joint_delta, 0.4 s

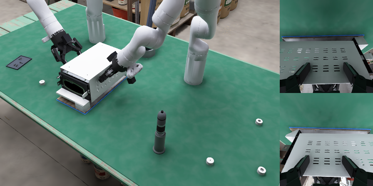R joints -23 37 -36 122 -41 28 -55, 418 -118 122, 0 63 -78, -100 -6 -5, 85. L joints -19 37 -40 128 -65 16 -44, 403 76 119, 9 -63 -77, 100 8 4, 85. Camera 1078 749 826, -61 -45 -65, -60 80 1

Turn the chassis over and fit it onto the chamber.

R510513493502492487505501 L498521476500477475520500
